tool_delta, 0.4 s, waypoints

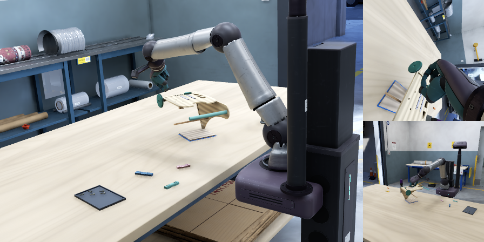R -90 419 1868, 45 87 20, -42 1 91, 0, tips 18 40 107, 19 52 109, 7 45 63, -10 43 56, -22 42 51. Base. Camera 622, -2 28 96, 100 6 0

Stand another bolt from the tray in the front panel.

R470542540499500501500t503516489i504483487m500500500r500500500l500500500 B500500500
